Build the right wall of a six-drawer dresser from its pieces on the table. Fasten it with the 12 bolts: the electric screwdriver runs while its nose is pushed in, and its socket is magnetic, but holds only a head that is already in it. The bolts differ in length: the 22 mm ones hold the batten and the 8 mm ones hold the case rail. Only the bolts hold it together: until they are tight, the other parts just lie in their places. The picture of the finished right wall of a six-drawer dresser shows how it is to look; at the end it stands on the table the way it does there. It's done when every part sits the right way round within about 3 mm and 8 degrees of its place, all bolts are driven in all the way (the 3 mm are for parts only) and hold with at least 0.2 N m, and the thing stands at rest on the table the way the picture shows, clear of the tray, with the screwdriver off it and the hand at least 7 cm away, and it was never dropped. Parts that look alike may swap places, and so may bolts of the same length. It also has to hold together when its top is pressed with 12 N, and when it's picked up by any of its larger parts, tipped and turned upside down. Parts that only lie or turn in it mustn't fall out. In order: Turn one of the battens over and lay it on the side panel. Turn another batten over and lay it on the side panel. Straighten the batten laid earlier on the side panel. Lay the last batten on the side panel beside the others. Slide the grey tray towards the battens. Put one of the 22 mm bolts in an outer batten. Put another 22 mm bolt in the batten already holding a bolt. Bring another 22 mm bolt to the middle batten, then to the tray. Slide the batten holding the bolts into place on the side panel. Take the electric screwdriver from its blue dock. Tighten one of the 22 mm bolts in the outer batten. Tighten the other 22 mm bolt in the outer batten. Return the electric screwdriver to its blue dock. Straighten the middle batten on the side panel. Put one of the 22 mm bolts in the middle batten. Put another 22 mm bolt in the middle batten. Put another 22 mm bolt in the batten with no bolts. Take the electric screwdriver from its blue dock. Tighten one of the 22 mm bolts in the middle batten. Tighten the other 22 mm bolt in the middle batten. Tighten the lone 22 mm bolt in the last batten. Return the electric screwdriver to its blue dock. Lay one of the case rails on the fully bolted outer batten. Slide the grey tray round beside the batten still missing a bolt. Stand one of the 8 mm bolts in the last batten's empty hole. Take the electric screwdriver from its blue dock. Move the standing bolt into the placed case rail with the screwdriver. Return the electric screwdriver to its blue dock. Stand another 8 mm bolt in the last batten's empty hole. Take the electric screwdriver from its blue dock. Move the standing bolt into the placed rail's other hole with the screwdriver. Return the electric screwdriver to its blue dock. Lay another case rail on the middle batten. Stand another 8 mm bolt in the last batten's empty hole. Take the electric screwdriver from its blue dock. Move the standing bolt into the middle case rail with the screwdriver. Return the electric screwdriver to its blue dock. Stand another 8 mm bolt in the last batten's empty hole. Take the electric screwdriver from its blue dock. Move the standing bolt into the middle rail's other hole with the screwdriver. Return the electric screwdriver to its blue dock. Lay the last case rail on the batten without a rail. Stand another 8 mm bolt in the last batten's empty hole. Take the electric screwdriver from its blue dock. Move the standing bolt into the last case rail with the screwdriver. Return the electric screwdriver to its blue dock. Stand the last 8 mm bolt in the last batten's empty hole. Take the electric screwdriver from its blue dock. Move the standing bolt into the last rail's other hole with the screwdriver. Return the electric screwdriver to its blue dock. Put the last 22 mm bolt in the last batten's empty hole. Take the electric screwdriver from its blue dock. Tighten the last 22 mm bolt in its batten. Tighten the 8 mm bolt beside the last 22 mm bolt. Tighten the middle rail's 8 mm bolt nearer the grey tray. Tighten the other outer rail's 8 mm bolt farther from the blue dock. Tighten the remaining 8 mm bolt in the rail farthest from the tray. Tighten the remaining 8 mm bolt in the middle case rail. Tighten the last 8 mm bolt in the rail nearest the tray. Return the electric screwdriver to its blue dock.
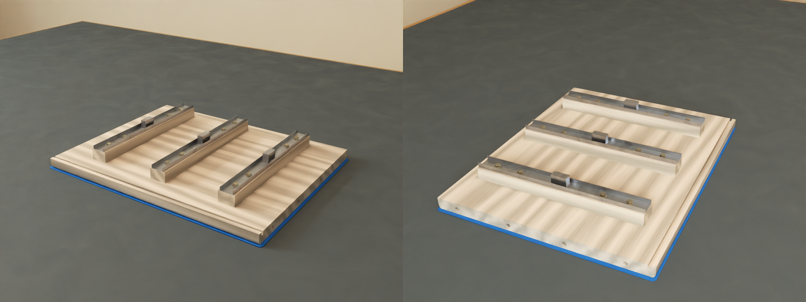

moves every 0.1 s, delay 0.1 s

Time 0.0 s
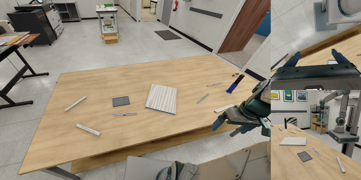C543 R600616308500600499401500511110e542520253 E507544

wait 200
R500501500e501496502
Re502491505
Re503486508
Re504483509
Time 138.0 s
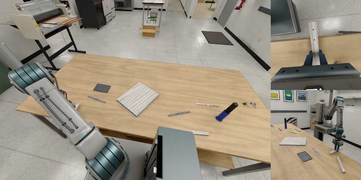C546 R372689364500600500402500520020e409563323 E420547

R520484510499496499500
R531489514499493500500
R540493518500492500500
R547496520500491500500
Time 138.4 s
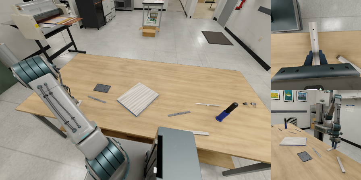C546 R381683368500600499401501513020e415557324 E420547

R549497522500490500500
R550498523500490500500
R549498523500490500500
R549498523500490499500
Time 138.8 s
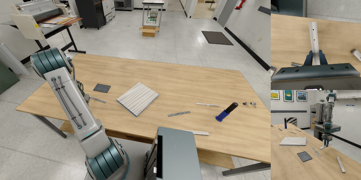C546 R401682377500600499400500500020e427553331 E420547

R550498523500490499500
R550497522500490500500
R551497522500490500500
R551497522500490500500
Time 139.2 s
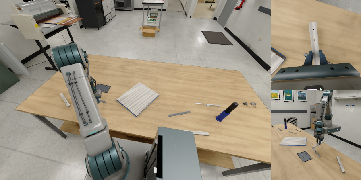C546 R423681388500600499401500484020e443552339 E420547

R551497523500490500500
R551497523500490500500
R551498523500490500500
R551499522500490500500
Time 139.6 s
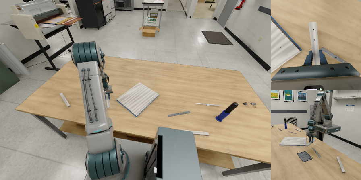C546 R441680396500600499404500471020e454552343 E420547

R551499522500490500500
R550498522501490499500
R549498522501490499500
R549498521500490500500
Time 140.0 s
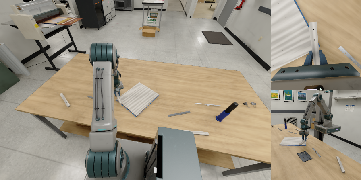C546 R461680405501600499409500458020e468554347 E420547

R550499521500490500500
R551498523500490500500
R551498524500490500500
R551498524500490500500
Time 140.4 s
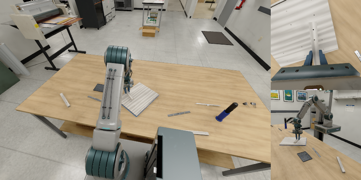C546 R484679416500600499417500444020e484561351 E420547

R551498522501490500500
R550497521501490500500
R548497520501490500500
R543501519500491499500
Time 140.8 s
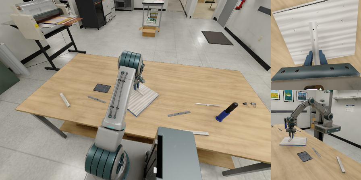C546 R504678424500600500426500432020e496568353 E420547

R536506516500492499500
R525512512500495500500
R516514508500497500500
R507513504
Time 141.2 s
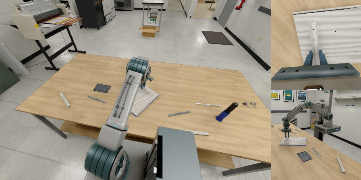C546 R516682430500600499432500427020e502578356 E420547

R502509501
R501505500
R500501500
hold
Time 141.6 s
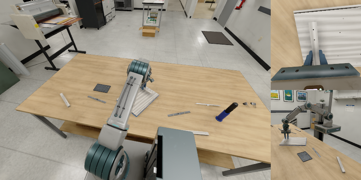C546 R517685430501600500432500426020e502580357 E420547

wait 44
R502501499
R503503498
R504504498
R504504498
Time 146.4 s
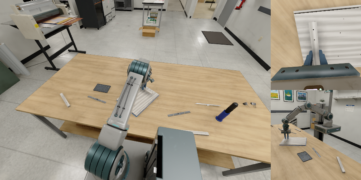C546 R517685430501600499432500426020e503580357 E420547

R504503498
R503504498
R503504498
R502504498
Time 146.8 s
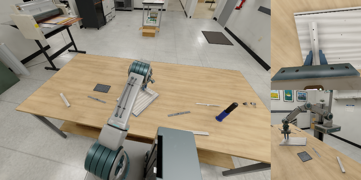C546 R519687429501600499432500426020e504581357 E420547

R501503499
R500503499
R500504500
R500504500
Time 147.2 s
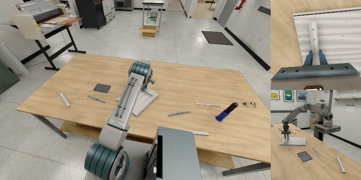C546 R519688428501600499432500426020e504582357 E420547

hold
R499501500
R500501500
R500502500
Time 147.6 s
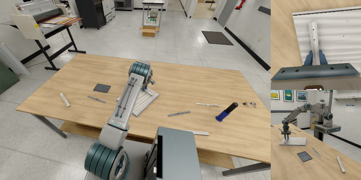C546 R519689429501600500432500426020e504582357 E420547

R500503500
R500503500
R500500500
hold
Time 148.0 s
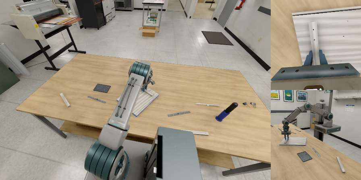C546 R519690429501600499432500427020e504582357 E420547

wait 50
R500501500
hold
R499501501
R499501500
R500502500
hold
R500501501
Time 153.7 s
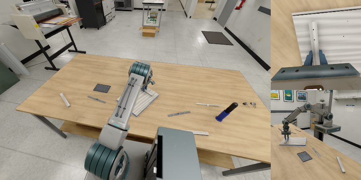C546 R519690429501600499432500427020e504583357 E420547

hold
R499501501
R500501500
hold
R501501501500500500500
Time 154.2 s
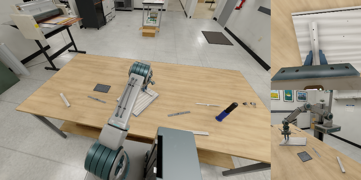C546 R519690429501600500432500427020e504582357 E420547

R500501501
hold
hold
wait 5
Re491499503
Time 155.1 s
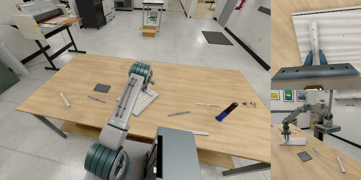C546 R519690429500600499432500427020e504583357 E420547

hold
hold
hold
hold
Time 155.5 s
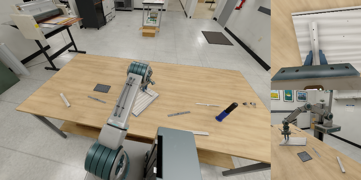C546 R519690429500600500432500427020e502582358 E420547

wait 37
R500502501
hold
R499501501
hold
R500501500
hold
R500502501
hold
hold
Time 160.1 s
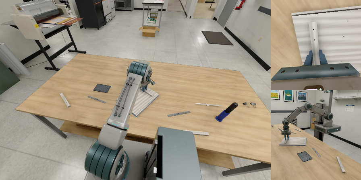C546 R519690429501600500432500427020e502582358 E420547

R500501500
hold
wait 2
R500502501
hold
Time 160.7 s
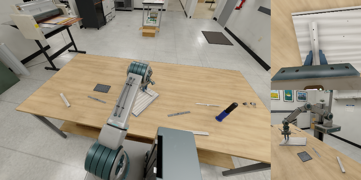C546 R519690429501600500432500427020e502582358 E420547

hold
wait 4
Re494500502
hold
hold
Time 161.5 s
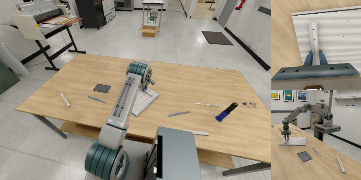C546 R519690429500600500432500427020e501583359 E420547

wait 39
R500502501500500500519
hold
hold
hold
hold
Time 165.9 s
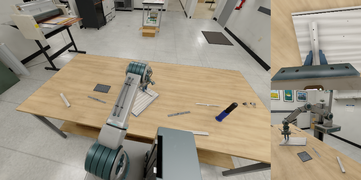C546 R519690429500600500432500427029e500583359 E420547

hold
R500499499
hold
hold
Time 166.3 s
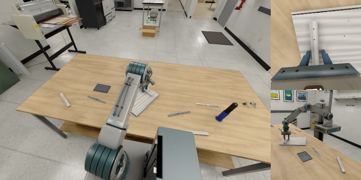C546 R519691429500600500432500427039e500583358 E420547

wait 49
R500497500
R500494499
R500488499
R499483499
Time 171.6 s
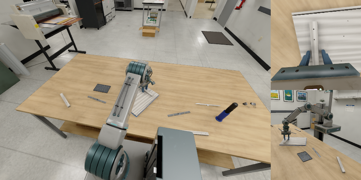C546 R519690429500600500432500427039e500582358 E420547

R493481499
R485482497
R472487494
R461491492
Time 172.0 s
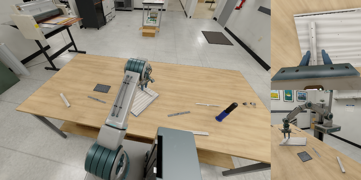C546 R515682428500600500432500427039e497574356 E420547

R452495489
R448496487500500500505
R446498485
R446499485
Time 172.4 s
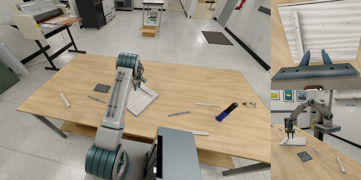C546 R496680423501600500432500427044e486566354 E420547

R446499486
R447498488
R446498488
R446498488
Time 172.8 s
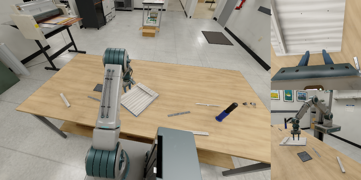C546 R474680417501600500432500427044e473561352 E420547

R445498488
R446498488
R446499488
R446499488
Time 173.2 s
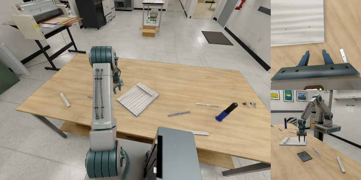C546 R452679412501600500432500427044e461559350 E420547

R445499488
R445499487
R445498488
R446498488
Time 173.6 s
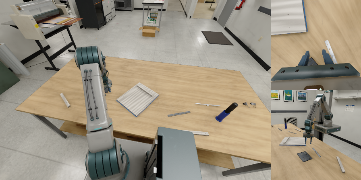C546 R430679407501600500432501427044e448558347 E420547

R446498487
R446499485
R446499486500501501500
R447499487
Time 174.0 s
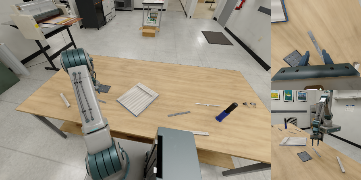C546 R411678402501600500432501427044e439559344 E420547

R446498488
R445498486
R445499486
R447500487
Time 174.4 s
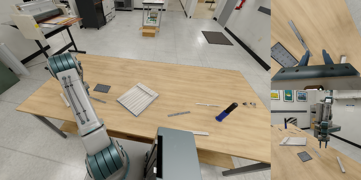C546 R386677396501600500431500427044e424564339 E420547

R448500488
R448499488
R450499489
R454499490
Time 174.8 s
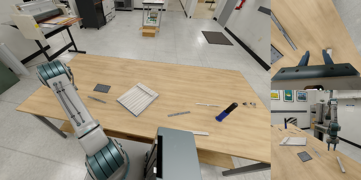C546 R365677391501600500431500427044e414571336 E420547

R465499492
R476499494
R488499497
hold
